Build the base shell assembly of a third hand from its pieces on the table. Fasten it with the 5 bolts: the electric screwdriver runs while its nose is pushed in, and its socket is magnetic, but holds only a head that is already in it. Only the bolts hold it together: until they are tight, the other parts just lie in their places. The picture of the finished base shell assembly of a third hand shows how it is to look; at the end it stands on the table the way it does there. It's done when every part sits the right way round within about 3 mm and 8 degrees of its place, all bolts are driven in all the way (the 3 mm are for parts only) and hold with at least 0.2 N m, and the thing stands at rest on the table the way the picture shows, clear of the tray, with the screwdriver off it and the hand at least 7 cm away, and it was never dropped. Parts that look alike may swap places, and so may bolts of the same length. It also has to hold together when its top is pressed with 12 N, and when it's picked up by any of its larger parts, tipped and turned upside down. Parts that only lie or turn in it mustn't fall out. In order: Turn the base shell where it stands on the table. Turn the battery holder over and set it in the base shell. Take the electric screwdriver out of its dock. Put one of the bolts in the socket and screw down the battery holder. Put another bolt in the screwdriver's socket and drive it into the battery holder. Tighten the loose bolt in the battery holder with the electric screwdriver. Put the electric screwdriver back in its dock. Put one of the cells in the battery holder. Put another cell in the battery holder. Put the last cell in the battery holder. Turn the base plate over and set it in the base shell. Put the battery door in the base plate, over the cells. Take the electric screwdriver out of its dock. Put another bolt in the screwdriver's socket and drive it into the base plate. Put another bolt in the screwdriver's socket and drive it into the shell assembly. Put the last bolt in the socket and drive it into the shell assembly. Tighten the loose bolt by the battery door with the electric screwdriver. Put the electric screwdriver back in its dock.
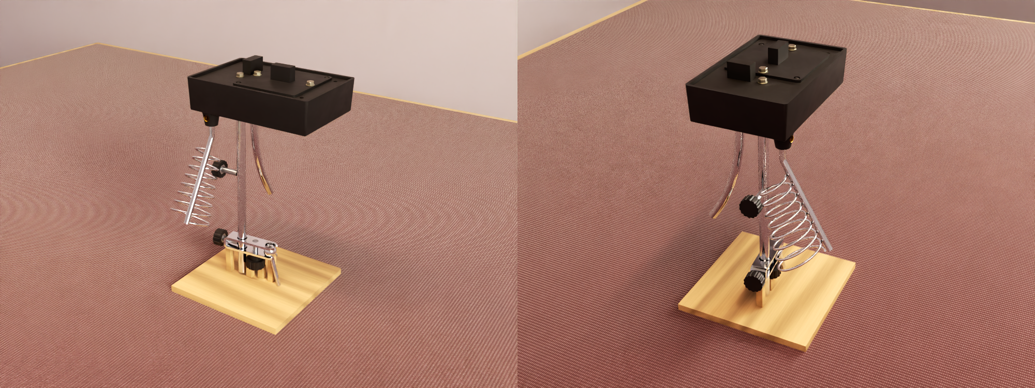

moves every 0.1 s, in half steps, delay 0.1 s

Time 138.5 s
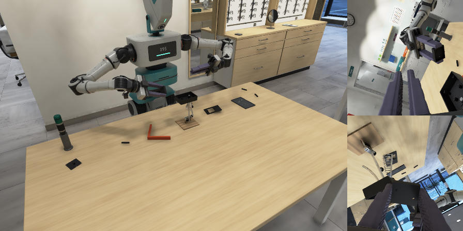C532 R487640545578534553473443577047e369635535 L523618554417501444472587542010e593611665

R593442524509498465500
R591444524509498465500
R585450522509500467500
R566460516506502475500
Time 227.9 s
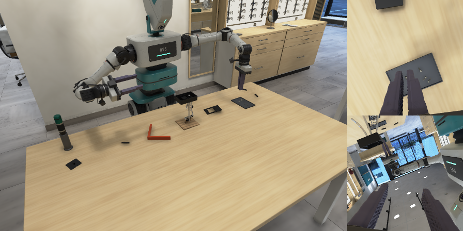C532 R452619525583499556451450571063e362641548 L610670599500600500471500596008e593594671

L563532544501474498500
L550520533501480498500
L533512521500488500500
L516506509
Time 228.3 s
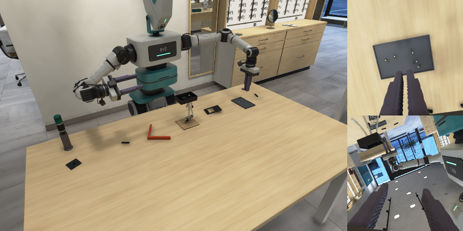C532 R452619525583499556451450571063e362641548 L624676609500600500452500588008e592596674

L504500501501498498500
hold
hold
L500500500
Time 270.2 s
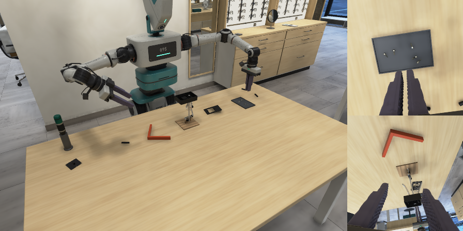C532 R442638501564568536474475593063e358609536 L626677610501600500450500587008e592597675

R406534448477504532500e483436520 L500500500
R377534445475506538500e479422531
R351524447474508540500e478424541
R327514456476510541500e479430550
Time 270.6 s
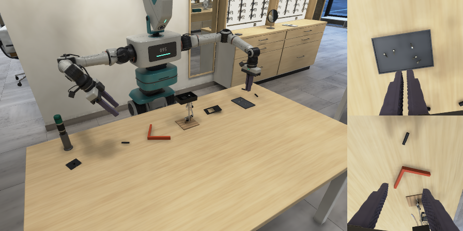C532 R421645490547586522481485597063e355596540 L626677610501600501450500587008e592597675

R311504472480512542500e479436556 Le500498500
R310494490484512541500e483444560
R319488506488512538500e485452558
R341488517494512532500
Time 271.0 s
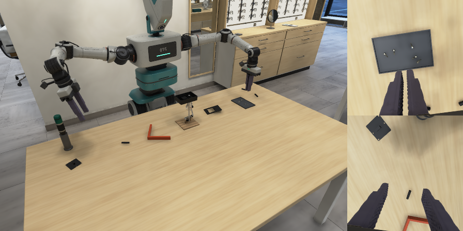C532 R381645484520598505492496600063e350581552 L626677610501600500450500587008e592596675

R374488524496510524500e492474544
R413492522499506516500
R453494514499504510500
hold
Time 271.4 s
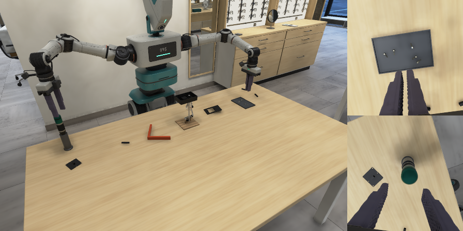C532 R351643489502600501500499600063e348575563 L626677610501600500450500587008e592596675

R500500500
hold
hold
hold
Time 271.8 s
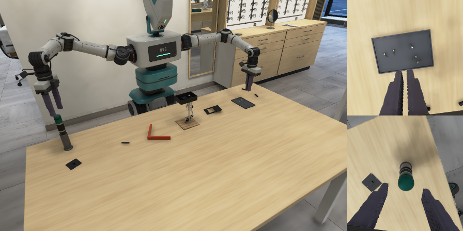C532 R350642489500600500501500600063e348575563 L626677610501600500450500587008e592596675

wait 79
R500504500
R494520500
R490540499
R491554501
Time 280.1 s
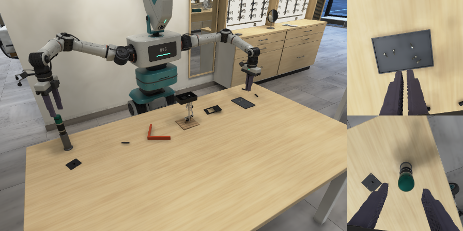C532 R350645489500600500501500600063e348576563 L626677610501600500450500587008e592596675

R495562503
R497566501
R498566499
R497566501
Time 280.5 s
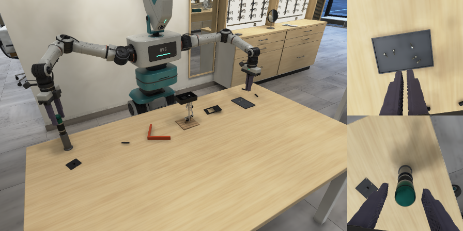C532 R349658489500600500501500600063e348577562 L626677610501600500450500587008e592596675

R497564503e497520491
R498554499
R501542496
R501524498
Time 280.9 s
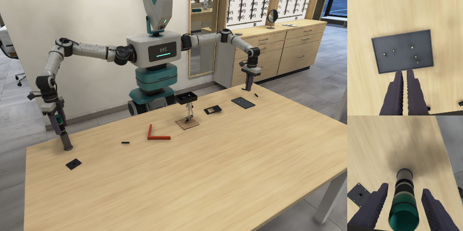C532 R348671489500600500501500600063e347581560 L626677610501600500450500587008e592597675

R500506500
hold
R500500500500500500460
R500500500500500500460
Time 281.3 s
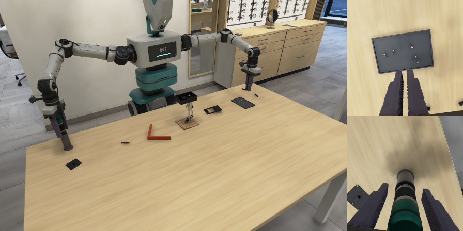C532 R348674489500600500501500600063e347582559 L626677610501600500450500587008e592597675

R500500500500500500460
R500500500500500500460
R500500500500500500466
hold
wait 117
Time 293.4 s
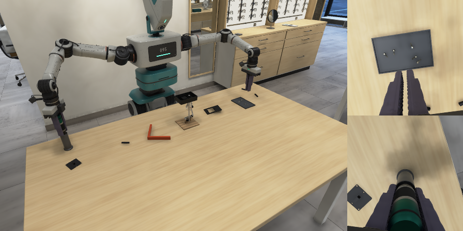C532 R348674489500600500501500600034e347582559 L626677610501600500450500587008e592597675

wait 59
R500488500 L502508494500494500500
R500468500 L504524482501480498500
R500446500 L506544470503464499500
R500434500 L505560460503452497500
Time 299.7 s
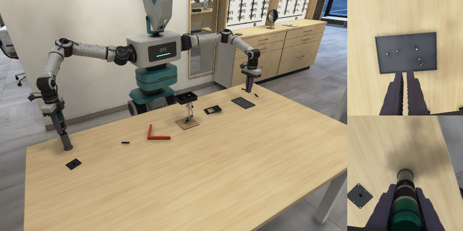C532 R348670489500600500501500600034e347581560 L626680607501600501441500581008e592597673

R501434498 L504562457504450495500
R498434499 L501550465502460494500e507504447
R497430501 L501530477501474496500
R497422503 L501512490
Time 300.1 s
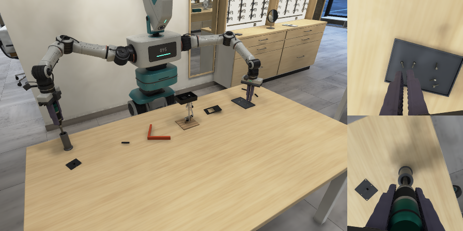C532 R348656489500600500501500600034e348578562 L627693598503600505418500557008e595598659

R503426497500494500500e501494498 L499504497498498499500
R522444484500484500500 L499500502
R546470469500472500500
R567494457502456501500
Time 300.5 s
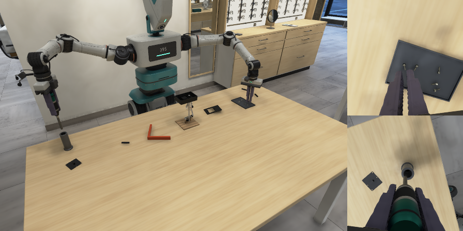C532 R351642487500600500492500600034e348576562 L627693598503600504416500555008e595598658

R580506448500446500500
R583512445500444500500
R580512448500446500500e522584425
R574512453498452499500e534622421 Le501504498
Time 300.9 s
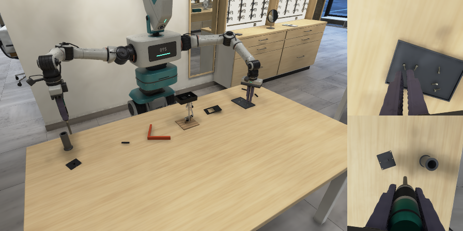C532 R370644474499600502449498586034e353590544 L627693598503600504417500555008e595597658

R570510454498458499500e553626421
R589504453498448499500 Le500506500
R595506466500450500500
R588500481499452497500e542510461
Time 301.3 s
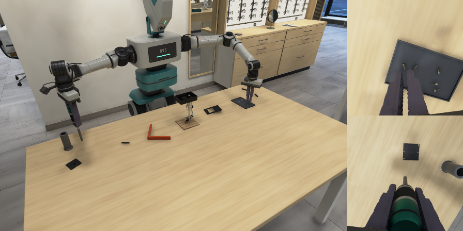C532 R385646465499600502426498567034e362608531 L627693598503600504417500555008e595599658

R591502492501454496500e538498468
R594498495499456496500
R597498500499458496500e538500473
R597496513502460494500 Le500508500
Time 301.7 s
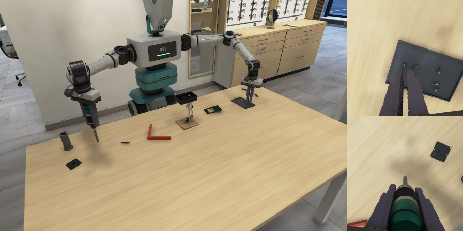C532 R408646463501600502406500534034e374609522 L627693598503600504417500555008e595597658

R599492524502462494500e530498478 L500500500
R599488532500464494500
R601482538500466494500e533492482
R601486539502466494500e535486482
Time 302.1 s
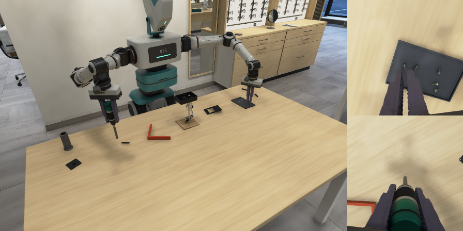C532 R428645468504600503401503510034e379609518 L627693598503600504417501555008e595599658

R601488539502464492500e533478482
R599488539501464492500e533472483
R597484538501466492500e537468483
R599486539501466492500e541464484
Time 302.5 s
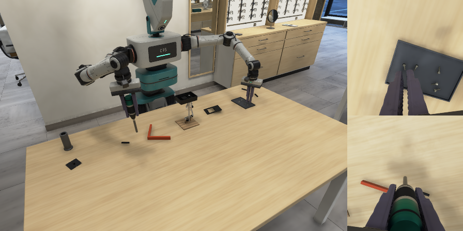C532 R453642477508600505403509479034e390603513 L627693598503600504417501555008e595597658

R599492537498466493500 Le499508502
R600490535498466493500e558488483
R598488534499466491500 Le499508502
R600482535497466491500e567486488
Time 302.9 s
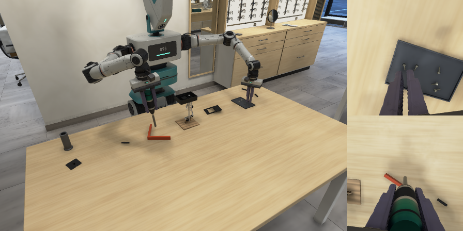C532 R473640484510599507411512457034e399601510 L627693598503600504417500555008e595597658

R598488536498466493500
R598482536497464491500
R596488536497464491500
R596486534497466491500
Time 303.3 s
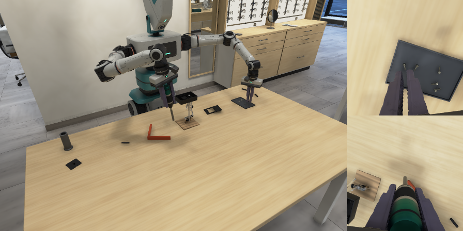C532 R495638492514599508427516434034e415598508 L627693598503600504417500555008e595598658

R598488534497468491500
R595488531495468490500
R590490527494468492500
R570492523496474492500
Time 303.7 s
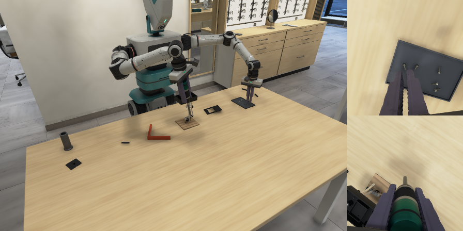C532 R517635499518598510447518417034e433596509 L627693598503600504417500555008e595598658

R546492519498484493500
R522494511499492496500
R507496504
hold
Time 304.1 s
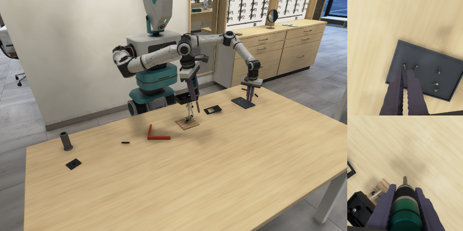C532 R526634503520597511457519412034e442595512 L627693598503600504417500555008e595598658

hold
hold
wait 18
L500504500
L500516500500502500500
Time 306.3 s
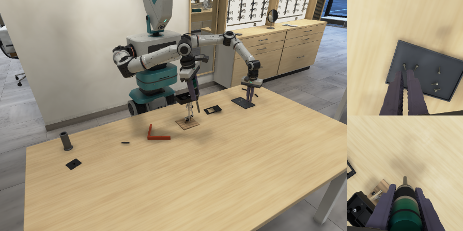C532 R526634503520597511457519412034e442595512 L627693598503600504417500555008e595598658

L498524499502504501500
L498524499
L498518499500502500500
L500514500
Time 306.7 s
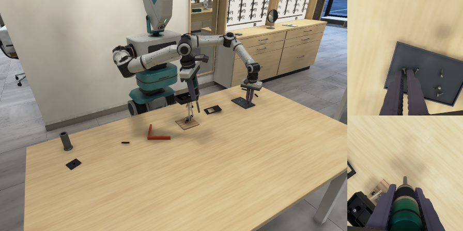C532 R526634503520597511457519412034e442595512 L627698598503600505418500557008e595599656

L500510500
hold
L499504502
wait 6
L498502499500500500492
hold
hold
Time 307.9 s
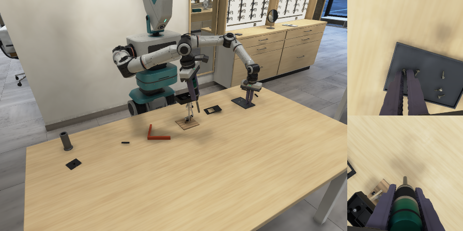C532 R526634503520597511457519412034e442595512 L627699598503600505418500557008e595600656

hold
hold
hold
hold
hold
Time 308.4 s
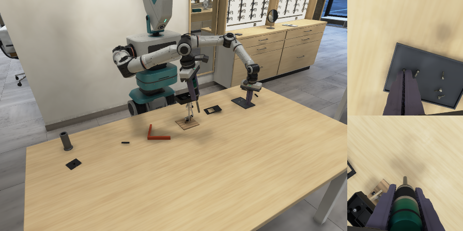C532 R526634503520597511457519412034e442595512 L626699598503600505418500557002e595600656

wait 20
L499494502
L498480499499500502500
L489470488496502505500
L471468472494504511500
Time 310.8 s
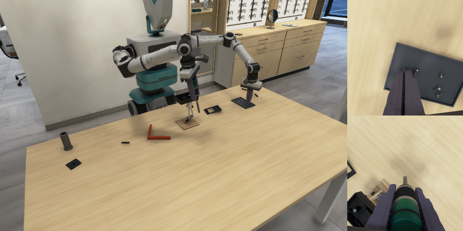C532 R526634503520597511457519412034e442595512 L625696597501600503418499558002e595599657

L452474455490506518500
L433480436486508525500
L421482428484510529500
L417480426482510528500
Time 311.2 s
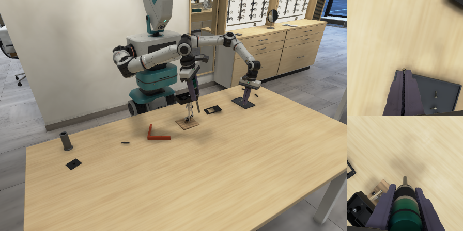C532 R526634503520597511457519412034e442595512 L614691586487599496422493562002e595599655

L419480427481510527500
L421478428481510527500
L421478428481510527500e499510472
L421480428479510527500
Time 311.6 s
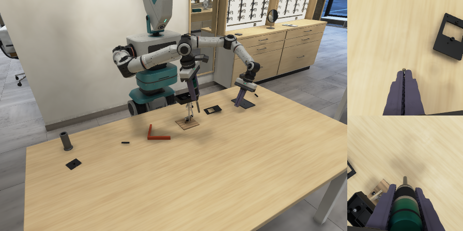C532 R526634503520597511457519412034e442595512 L596686570466593484429486569002e595602649

L423482428479508527500
L424480429477508526500
L423478426477508526500
L420478423477506524500e492524461
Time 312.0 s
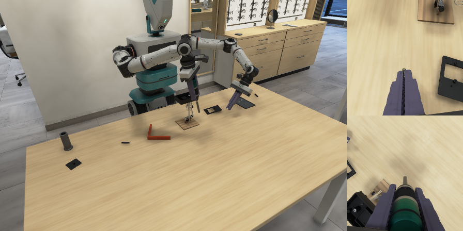C532 R526634503520597511457519412034e442595512 L579682554447581473437485577002e594606642

L417476420477506524500
L419472421475506525500
L421472426475506525500
L426474429475506523500
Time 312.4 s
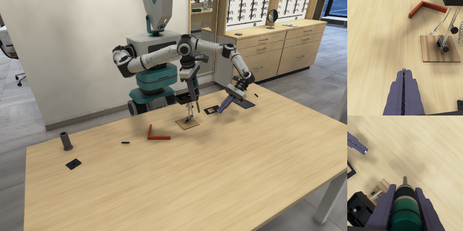C532 R526634503520597511457519412034e442595512 L559675534430561463445488583002e590615630

L426474431475504523500
L423472433475504523500e476534458
L424470435475502523500
L430474439476502522500
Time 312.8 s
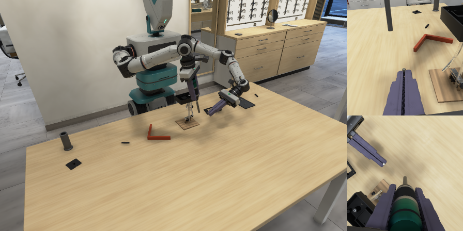C532 R526634503520597511457519412034e442595512 L544670521420543457450494586002e586621623

L442478447479502518500
L459486459485500514500
L475492473491500510500
hold
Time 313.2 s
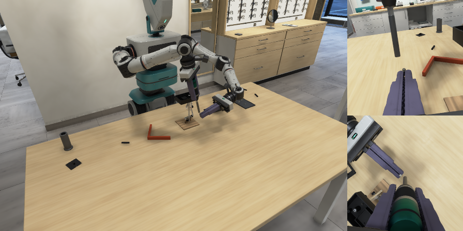C532 R526634503520597511457519412034e443595512 L533666511415526453451499587002e579628614

L499498497
hold
hold
L499500502498500499500
hold
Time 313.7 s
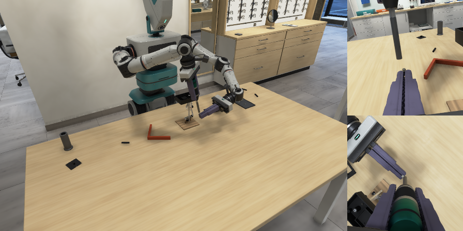C532 R526634503520597511457519412034e443595512 L532666510415524453452500587002e578630613

hold
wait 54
R499498502
R499504508
R500508513 L500500500
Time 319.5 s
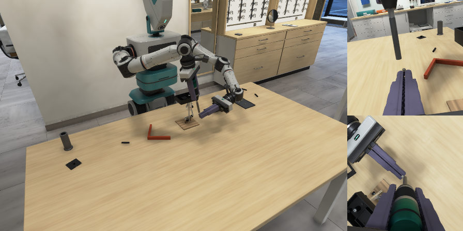C532 R526634503520597511457519412034e442596512 L532666510415524453452500587002e578630613

R503510511
R506510508
R504508506
R503506503
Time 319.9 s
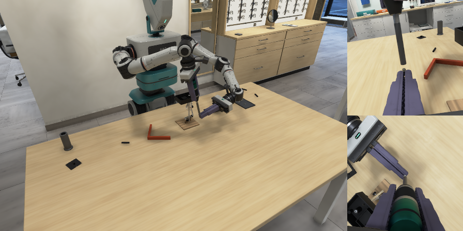C532 R527637505520597511457519412034e442597512 L532666510415524453452500587002e578630613

R499506502
R499504502
R502502501 L500498500
R504502501
